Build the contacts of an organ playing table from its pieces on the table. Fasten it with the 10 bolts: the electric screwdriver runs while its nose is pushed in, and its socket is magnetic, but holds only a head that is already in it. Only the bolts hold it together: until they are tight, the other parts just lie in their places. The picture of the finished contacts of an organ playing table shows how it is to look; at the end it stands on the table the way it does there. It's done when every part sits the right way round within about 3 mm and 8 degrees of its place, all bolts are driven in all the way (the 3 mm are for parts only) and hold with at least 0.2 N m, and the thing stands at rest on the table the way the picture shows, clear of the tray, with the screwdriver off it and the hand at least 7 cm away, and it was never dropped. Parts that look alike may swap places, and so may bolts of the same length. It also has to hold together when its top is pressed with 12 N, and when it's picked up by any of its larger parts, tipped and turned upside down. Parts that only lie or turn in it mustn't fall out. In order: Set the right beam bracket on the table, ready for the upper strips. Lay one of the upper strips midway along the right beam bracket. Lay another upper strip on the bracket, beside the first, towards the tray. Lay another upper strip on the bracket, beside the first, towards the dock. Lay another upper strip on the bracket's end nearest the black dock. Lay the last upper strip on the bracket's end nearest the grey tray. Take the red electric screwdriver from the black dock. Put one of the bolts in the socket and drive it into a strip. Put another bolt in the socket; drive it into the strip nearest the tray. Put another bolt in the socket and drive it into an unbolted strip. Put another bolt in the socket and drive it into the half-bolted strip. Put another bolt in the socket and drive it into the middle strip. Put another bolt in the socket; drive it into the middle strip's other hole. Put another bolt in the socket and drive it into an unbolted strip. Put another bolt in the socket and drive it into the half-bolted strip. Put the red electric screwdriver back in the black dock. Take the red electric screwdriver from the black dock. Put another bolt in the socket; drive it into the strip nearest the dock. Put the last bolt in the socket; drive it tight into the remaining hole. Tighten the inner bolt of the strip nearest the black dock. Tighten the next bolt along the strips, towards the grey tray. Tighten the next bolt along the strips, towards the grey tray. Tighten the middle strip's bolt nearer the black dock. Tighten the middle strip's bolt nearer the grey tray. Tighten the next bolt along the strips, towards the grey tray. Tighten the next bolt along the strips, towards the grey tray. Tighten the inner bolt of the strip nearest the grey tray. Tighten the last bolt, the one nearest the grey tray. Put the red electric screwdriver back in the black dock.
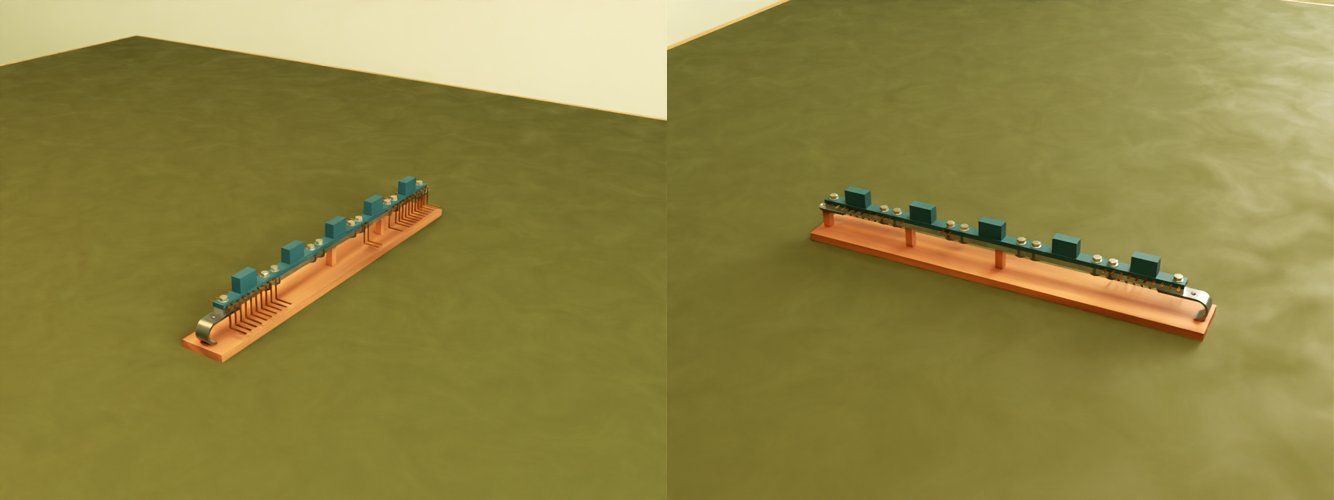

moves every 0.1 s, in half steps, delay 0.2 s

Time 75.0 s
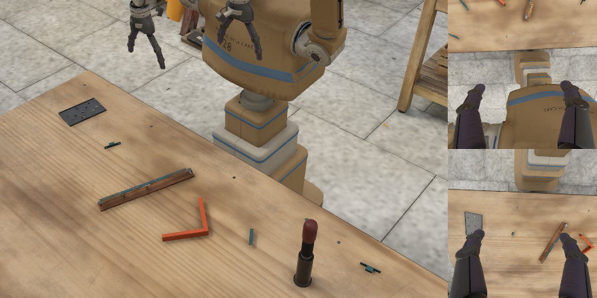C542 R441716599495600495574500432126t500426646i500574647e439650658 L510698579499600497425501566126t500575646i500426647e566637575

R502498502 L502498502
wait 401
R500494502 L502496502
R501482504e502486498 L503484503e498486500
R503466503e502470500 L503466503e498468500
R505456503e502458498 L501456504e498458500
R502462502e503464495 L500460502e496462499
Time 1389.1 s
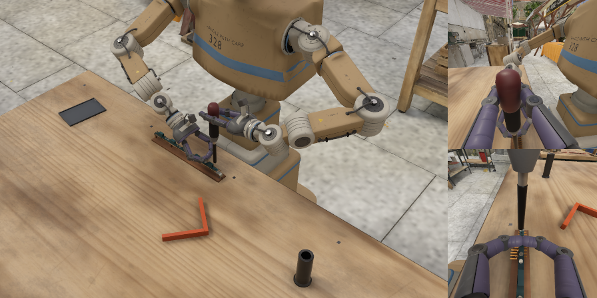C542 R482779547561556444433500426000t500494630i500505630e417732639 L491731552432509573573496568013t500493650i500463657e596715523

Lt504450459i496563483
Lt504451460i496563482
Lt504451461i496563482
Lt504451460i496563482
Lt504451461i496562482
Lt504451460i496562483
Lt504450458i496562483
Lt505448456i496561483
Lt505450458i496562483
Lt504451461i496562483
Lt504450459i496562483
Lt504451460i496562483
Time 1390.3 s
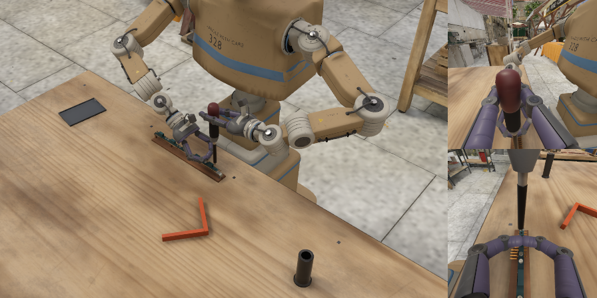C542 R482779547561556444433500426000t500494630i500505630e417732639 L491731552432509573573496568013t500492650i500463657e596715523

Lt504451461i495562483
Lt504451460i495562483
Lt504451461i495562483
Lt504451461i495562483
Lt505449457i495563483
Lt505449458i495563483
Lt505448456i495563483
Lt505450459i495563483
Lt505449457i495563483
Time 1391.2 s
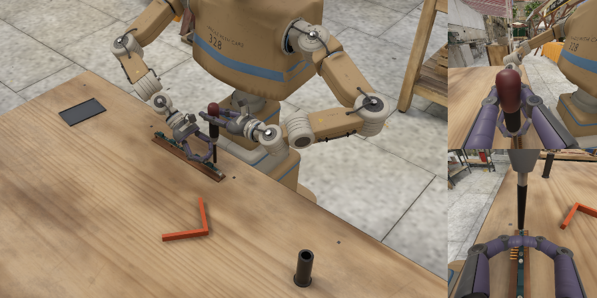C542 R482779547561556444433500426000t500494630i500505630e417732639 L491731552432509573573496568013t500493650i500463657e596715523

Lt505449458i496563482
Lt505449457i496563482
Lt505449458i496563482
Lt505448457i496562482
Lt505450459i495562483
Lt505449457i495562483
Lt505449458i495561483
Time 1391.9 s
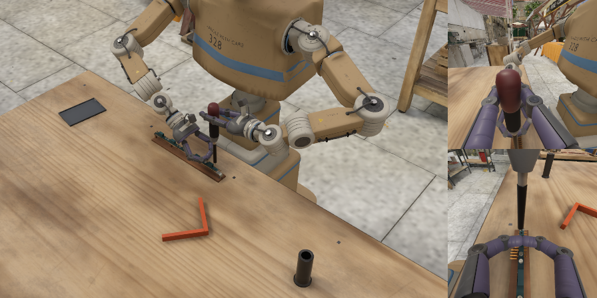C542 R482779547561556444433500426000t500494630i500505630e417732639 L491731552432509573573496568013t500493651i500464657e596715523

Lt505449458i495562483
Lt504451460i495563483
Lt504451461i495563483
Lt504451460i495563483
Lt504452461i495563483
Lt504451461i495563483
Lt505449456i495563482
Lt505449457i495563482
Lt504451461i495563482
Lt505449458i495562482
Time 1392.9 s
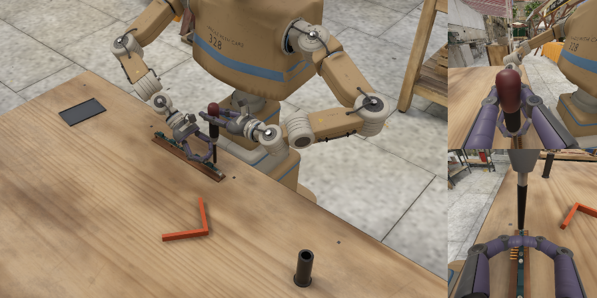C542 R482779547561556444433500426000t500494630i500505630e417732639 L491731552432509573573496568012t500493650i500464657e596715523

Lt505449457i495562483
Lt505449458i495562483
Lt505449457i495561483
Lt505450459i495562483
Lt505450459i495562483
L500498502t505449458i495563483
L500500502t505449457i495563483
L502504500t505449458i495563483
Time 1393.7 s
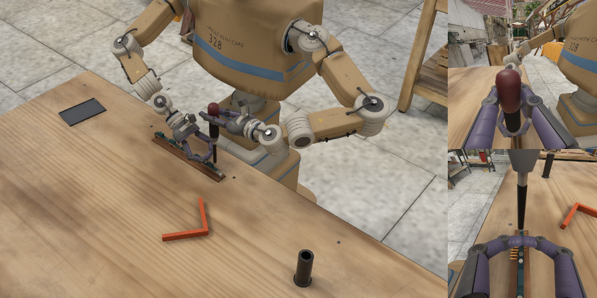C542 R482779547561556444433500426000t500494630i500505630e417732639 L491731552432509573573496568013t500493650i500463657e596715523

L503506497t505449457i495563483
L503508497t505450458i495563483
L504508499t505449456i495563482
L502506502t505451460i495563482
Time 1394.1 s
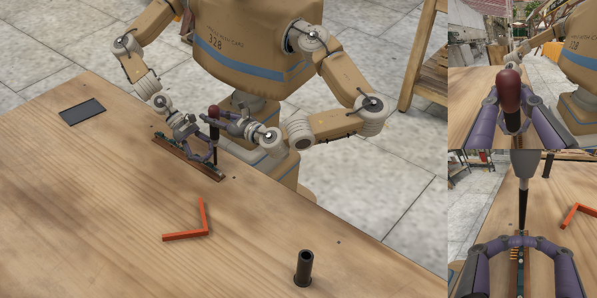C542 R482779547561556444433500426000t500494630i500505630e417732639 L491732551432509573573496568013t500492650i500463657e596715523

L500502502t505449456i495563482
Lt505450458i495562482
Lt504452461i495562483
Lt505450459i495562483
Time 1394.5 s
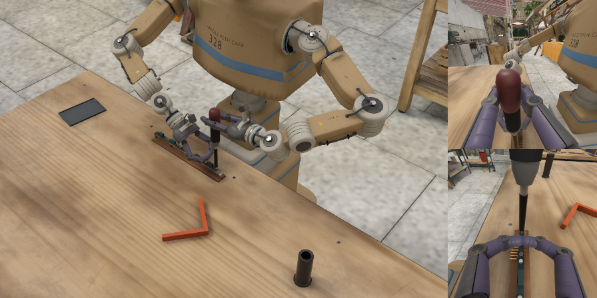C542 R482779547561556444433500426000t500494630i500505630e417732639 L491734551432509573573496568012t500492650i500464657e596716523

Lt505451460i495561483
Lt505449456i495562483
Lt505449457i495562483
Lt505451460i495563483
Lt504452461i495563483
Lt505449458i495563483
Lt504452461i495563483
Lt505450458i495563483
Lt505448456i495563482
Lt505450459i495563482
Lt505451460i495563482
Lt505451461i495562482
Lt505451460i495562483
Lt504452461i495562483
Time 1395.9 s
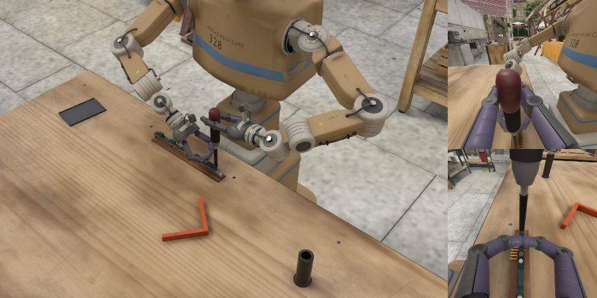C542 R482779547561556444433500426000t500494630i500505630e417732639 L491734551432509573573496568012t500492650i500464657e596716523

Lt505451461i495561483
Lt505449456i495562483
Lt505449457i495562483
Lt505452461i495562483
L499500504t505449457i495562483
L499504506t505449458i495563483
L499504504t505451460i495563483
Lt505451461i495563483
L500498502t505451461i495563483
